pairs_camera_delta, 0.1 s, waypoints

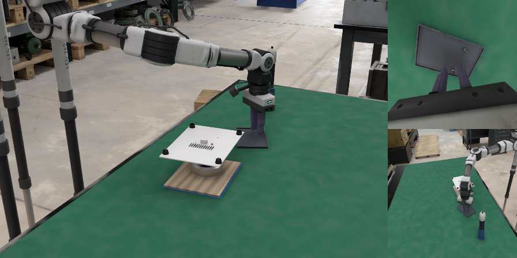R 205 -5 1594, 1 92 40, -48 -35 81, 24. Base. Camera 670, -1 -92 -40

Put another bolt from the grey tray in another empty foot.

position x=+2 y=+5 z=+2 rotation rx=+0.0 ry=+0.1 rz=+0.0 grip=-7 | base forward=+0 left=+0 turn_left=+0.0
